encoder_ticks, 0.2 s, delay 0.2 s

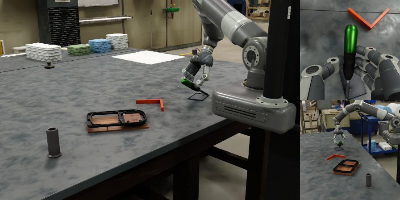R joints 13 60 -43 77 24 108 -101, 584 -256 88, 1 54 -84, 100 -1 0, 24, tips 0 -26 175, 30 22 178, 0 22 178, -30 21 178. Torso joints 706. Base. Camera -533 1066 542, 70 -65 -30, -68 -73 -1
2194,2734,1564,2923,2315,3274,899,24,0,-26,175,30,22,178,0,22,178,-30,21,178,706,0,0,2048

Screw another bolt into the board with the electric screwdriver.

2195,2691,1563,3030,2439,3177,860,9,0,-4,167,30,9,174,0,9,173,-30,9,173,706,0,0,2048
